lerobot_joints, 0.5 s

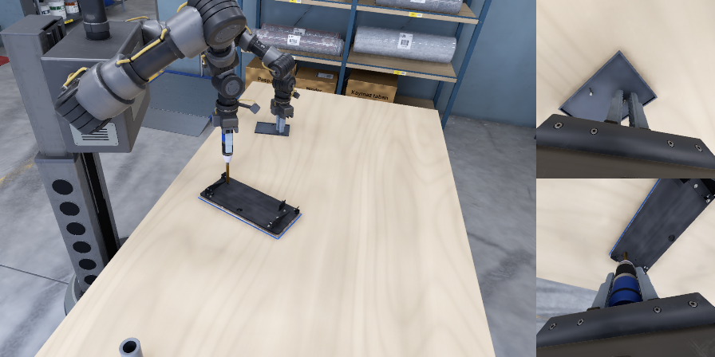R joints 128 2 -126 123 -43 16 15, 403 -66 932, 0 0 -100, 17 -99 0, 35. L joints 95 26 -127 65 -58 18 -21, 630 332 775, 0 0 -100, 43 -90 0, 12. Torso joints 668. Base. Camera 402 -1124 1575, 11 80 -59, 99 -9 6
{"right_j1.pos": 127.7, "right_j2.pos": 2.4, "right_j3.pos": -125.8, "right_j4.pos": 123.0, "right_j5.pos": -43.1, "right_j6.pos": 15.5, "right_j7.pos": 15.1, "right_grip.pos": 32, "left_j1.pos": 94.6, "left_j2.pos": 25.8, "left_j3.pos": -127.4, "left_j4.pos": 65.2, "left_j5.pos": -58.5, "left_j6.pos": 17.9, "left_j7.pos": -21.0, "left_grip.pos": 11, "t1.pos": 667.6, "forward.pos": 0.0, "left.pos": 0.0, "turn_left.pos": 0.0}

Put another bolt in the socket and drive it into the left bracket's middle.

{"right_j1.pos": 127.8, "right_j2.pos": 2.4, "right_j3.pos": -125.8, "right_j4.pos": 123.1, "right_j5.pos": -43.1, "right_j6.pos": 15.6, "right_j7.pos": 15.2, "right_grip.pos": 23, "left_j1.pos": 96.4, "left_j2.pos": 27.4, "left_j3.pos": -126.1, "left_j4.pos": 70.1, "left_j5.pos": -59.8, "left_j6.pos": 15.7, "left_j7.pos": -18.3, "left_grip.pos": 23, "t1.pos": 667.7, "forward.pos": 0.0, "left.pos": 0.0, "turn_left.pos": 0.0}
